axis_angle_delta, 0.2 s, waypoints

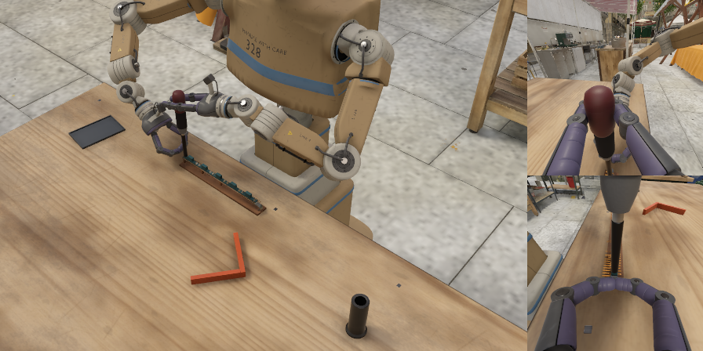R 373 -112 37, 1 86 -50, 100 0 1, 0, tips 0 -6 130, 0 5 130. L 358 -114 221, 20 -97 -16, -98 -21 1, 11, tips 0 -9 150, 0 -37 157. Base. Camera 1220 992 1178, -55 -50 -67, -67 74 -1

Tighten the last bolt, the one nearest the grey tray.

right position: 0.0 0.0 0.0; thumb: 0.0 0.2 -0.2; index: 0.0 -0.5 -0.3
left position: 0.0 0.0 -0.9; rotation: 0.32 0.95 -0.04 0.7; gripper: 0.0; thumb: 1.0 -4.8 -4.1; index: -1.0 5.9 -1.5
base: 0.0 0.0 0.0
